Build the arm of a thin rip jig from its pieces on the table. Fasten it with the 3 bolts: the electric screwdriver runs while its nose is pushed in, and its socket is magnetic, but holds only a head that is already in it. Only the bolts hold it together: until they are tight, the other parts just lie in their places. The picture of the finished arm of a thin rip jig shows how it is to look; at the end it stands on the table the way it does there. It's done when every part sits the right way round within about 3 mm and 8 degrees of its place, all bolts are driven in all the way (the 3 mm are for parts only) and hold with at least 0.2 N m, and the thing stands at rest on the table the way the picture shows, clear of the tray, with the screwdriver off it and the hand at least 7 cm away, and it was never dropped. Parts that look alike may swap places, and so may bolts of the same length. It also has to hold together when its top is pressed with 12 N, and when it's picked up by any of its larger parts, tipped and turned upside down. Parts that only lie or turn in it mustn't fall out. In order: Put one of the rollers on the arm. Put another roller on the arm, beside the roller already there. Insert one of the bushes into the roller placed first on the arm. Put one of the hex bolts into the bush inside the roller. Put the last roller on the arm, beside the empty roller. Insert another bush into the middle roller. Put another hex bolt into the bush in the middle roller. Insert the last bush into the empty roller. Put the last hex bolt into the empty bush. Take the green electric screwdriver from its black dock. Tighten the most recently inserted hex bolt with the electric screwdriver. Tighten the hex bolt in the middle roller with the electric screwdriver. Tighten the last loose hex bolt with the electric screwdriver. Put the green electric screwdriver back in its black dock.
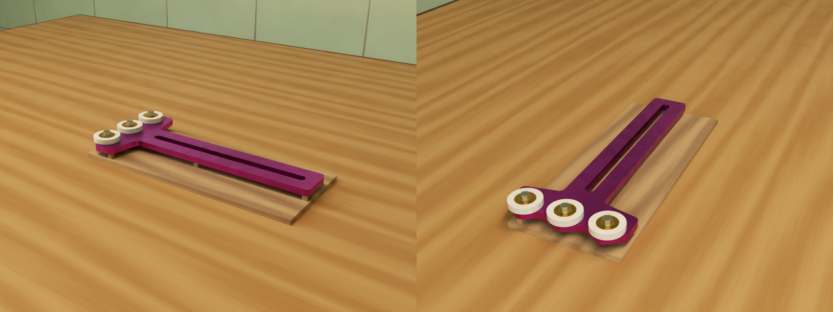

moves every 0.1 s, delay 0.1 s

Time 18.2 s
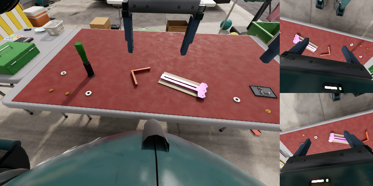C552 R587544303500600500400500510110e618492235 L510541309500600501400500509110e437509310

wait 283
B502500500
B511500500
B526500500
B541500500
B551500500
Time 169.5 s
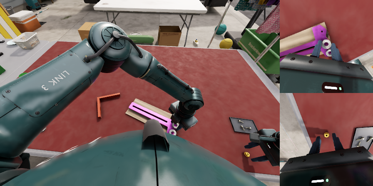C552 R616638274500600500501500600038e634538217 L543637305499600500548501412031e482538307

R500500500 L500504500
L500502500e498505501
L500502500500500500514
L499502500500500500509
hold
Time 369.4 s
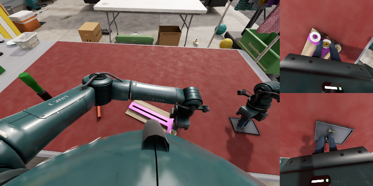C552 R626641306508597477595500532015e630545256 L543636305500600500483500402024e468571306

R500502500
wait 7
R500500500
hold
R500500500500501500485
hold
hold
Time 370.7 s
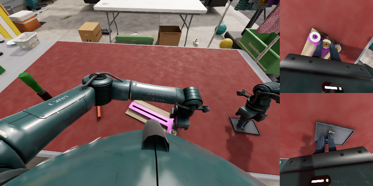C552 R626641306508597477595500532011e630546257 L543636305500600500483500402024e468571306

hold
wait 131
R501494499 L500494500
R501485499 L500485500500500500514
R494476499502497501500 L489482499
R484471500505492502500 L471486499
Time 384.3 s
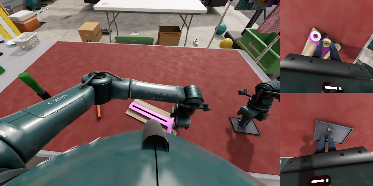C552 R626638305508597477595500532011e630544255 L543633305500600500483500402024e467570307

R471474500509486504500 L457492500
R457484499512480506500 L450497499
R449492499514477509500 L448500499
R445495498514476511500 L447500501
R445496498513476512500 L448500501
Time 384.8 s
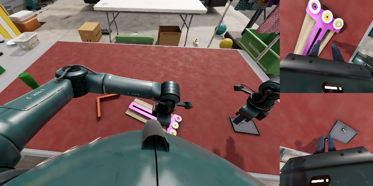C552 R608627305503600497582500558011e634542244 L521629304501600500483500402038e445568312

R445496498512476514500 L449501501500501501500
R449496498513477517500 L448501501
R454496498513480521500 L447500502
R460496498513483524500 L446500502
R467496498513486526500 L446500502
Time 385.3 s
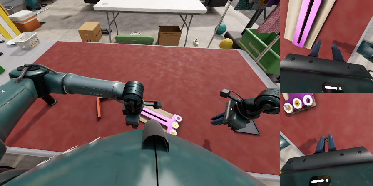C552 R580625304472595516550500587011e635543238 L492629305501600501482501402038e417565308

R472495499511488527500 L448500502
R475494499510489528500 L449500502
R475495499509489528500 L449500502
R474495498508490527500 L449500501
R476501498506491523500 L448500501
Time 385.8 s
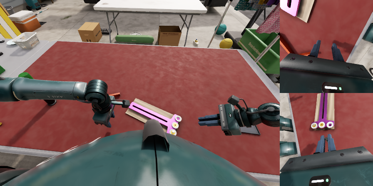C552 R564622303426564520528501596011e635546236 L464629306500600500482500402038e391559293

R480511500505494515500 L447501501
R484516501503497508500 L447500502
R489515501 L447499502
R495510501500500501500 L447500501
L447501499
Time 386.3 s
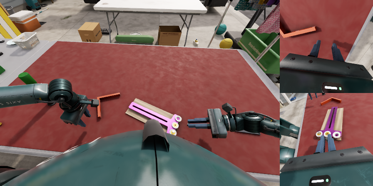C552 R554627302411542516518500598011e632555244 L435629306500600500482500402038e373550270

R500502500 L446502500
L448501501
L449500501
L449501500
L447501499
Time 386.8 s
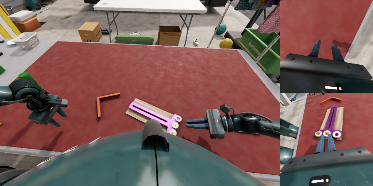C552 R554629303411542516518501598011e632556245 L406629306500600500482500402038e367543250

L448501499
L448500500e499497484
L448499501
L447499501
L446500502
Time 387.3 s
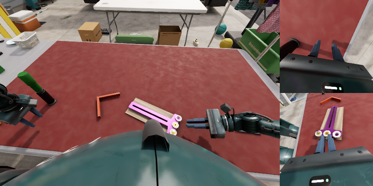C552 R553628303411542516518501598011e632556245 L378628306499600500482500402038e366538241

R500500500 L445501502
L447502501
L448501501
L447500501
L447500502
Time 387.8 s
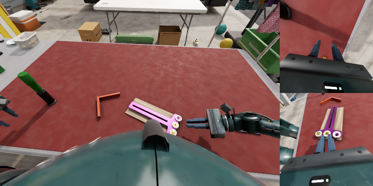C552 R553627303411542516518501598011e632556245 L348629306499600499482499402038e366539243

L448502501
L457506501e504510527
L470513500
L484517500
L494518500
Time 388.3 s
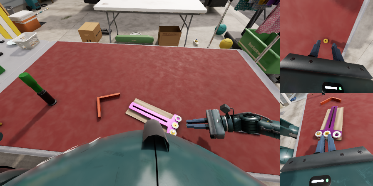C552 R554629303411542516518501598011e632556245 L324633307500600499482499402038e368546255

L499512501
hold
hold
hold
hold
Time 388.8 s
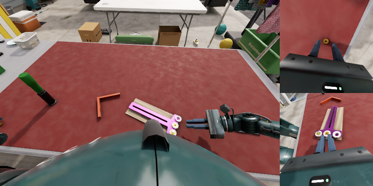C552 R553629303411542516518501598011e632556245 L323638307499600499482499402038e369549259

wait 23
R496500501
R488500502
R480501503
R476501505
R478501505
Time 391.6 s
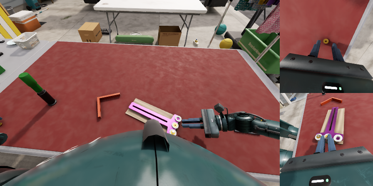C552 R547629304411542516518501598011e631558247 L323638307499600499482499402038e369549259

R485502503
R492503502
R497503501
R500503500
R501503500
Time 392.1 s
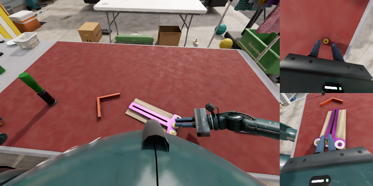C552 R541630305411542516518501598011e629560251 L323638307499600499482499402038e369549259

R500502500
R499502500
R500502500
hold
hold
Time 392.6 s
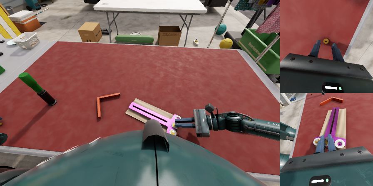C552 R542632305411542516518501598011e629561252 L323638307499600499482499402038e369549259

R500500500
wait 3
R500501500
R501502500
R501503499
R501504499
R501504499
R501504500
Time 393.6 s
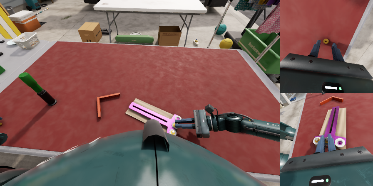C552 R542633305411542516518501598011e628562252 L323638307499600499482499402038e369549259

R501504500
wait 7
R501502500
hold
R501502501
hold
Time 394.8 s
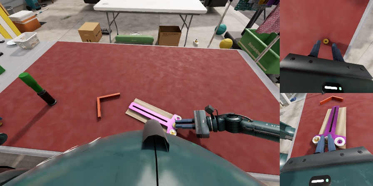C552 R542634305410542516518501598011e628563252 L323638307499600499482499402038e369549259

hold
R499501501
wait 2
R498501500
hold
R499501499
hold
R500501499
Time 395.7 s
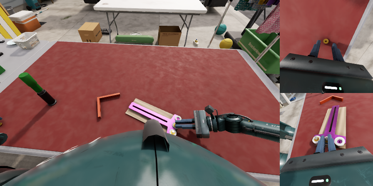C552 R542634305411542516518500598011e628562251 L323638307499600499482499402038e369549259

hold
R500501500
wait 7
R500501500500500499514
R500501500500500499510
hold
hold
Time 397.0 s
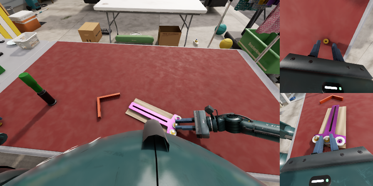C552 R542634305411542516518500598021e628562251 L323638307499600499482499402038e369549259

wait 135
L500501500500500500490
L501506501
L502511501
L502511501
L501509501
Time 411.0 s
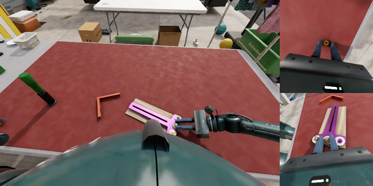C552 R542634305411542516518500598021e628562252 L323641307499600499482499402028e369550260

L501506500
L500504500
L500502500
hold
hold
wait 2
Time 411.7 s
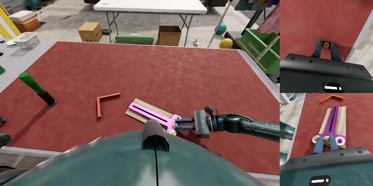C552 R542634305411542516518500598021e628562252 L323643307499600499482499402028e370552261

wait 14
L500499500
L500497500
L500496500
L500498500
hold
hold
hold
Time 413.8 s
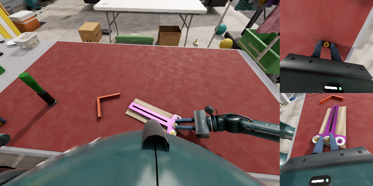C552 R542634305411542516518500598021e628562252 L323642307499600499482499402028e370551261

hold
L500500500500500500481
hold
hold
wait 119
R500493500 L500493500
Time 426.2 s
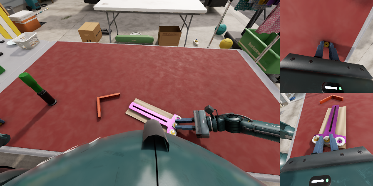C552 R542634305411542516518500598021e628562252 L323642307499600499482499402018e370551261

R502484500500500500509 L500484499
R513480501499501497500 L506475499
R528480502499502493500 L516470501
R541487503498503488500 L530475502
R549497503496503483500e508473484 L542486502
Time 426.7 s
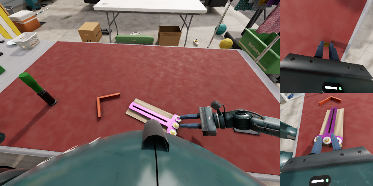C552 R548626305413547517520500598030e631555247 L327632307499600499482499402018e367545254

R553502504495504480500 L549495501
R556503507494505478500 L551499501
R555505505494504478500 L552499500
R554505504494504478500 L552499501
R555505504493505478500 L552500501
